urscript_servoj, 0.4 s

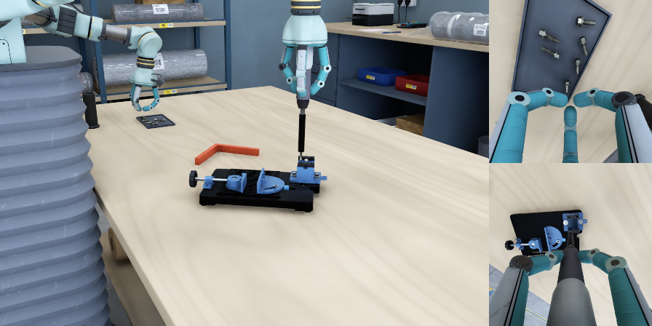R joints 105 33 -113 64 -102 98 -113, 620 -295 236, 1 0 -100, 34 -94 0, 22, tips 0 -19 145, 16 10 146, -16 9 146. L joints 67 57 -81 67 -128 102 -151, 478 493 35, -18 0 -98, -61 -78 11, 10, tips 0 13 132, 11 -7 133, -11 -7 132. Torso joints 366. Base. Camera 49 -1140 438, 43 84 -34, 89 -46 -1
servoj([1.8339, 0.5834, -1.9774, 1.1167, -1.7854, 1.7149, -1.9809]) # right
rq_move(216) # right
set_thumb([0.000, -0.019, 0.145]) # right
set_index([0.016, 0.010, 0.146]) # right
set_middle([-0.016, 0.009, 0.146]) # right
servoj([1.1648, 0.9966, -1.4198, 1.1620, -2.2280, 1.7857, -2.6396]) # left
rq_move(236) # left
set_thumb([0.000, 0.013, 0.132]) # left
set_index([0.011, -0.007, 0.133]) # left
set_middle([-0.011, -0.007, 0.132]) # left
set_torso([0.366])
set_base([0.000, 0.000, 0.0000])

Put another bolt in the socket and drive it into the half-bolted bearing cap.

servoj([1.8288, 0.5882, -1.9757, 1.1255, -1.7875, 1.7070, -1.9726]) # right
rq_move(242) # right
set_thumb([0.001, 0.006, 0.131]) # right
set_index([-0.015, -0.011, 0.121]) # right
set_middle([0.012, -0.008, 0.126]) # right
set_middle([-0.011, -0.006, 0.132]) # left
set_base([0.000, 0.000, -0.0002])
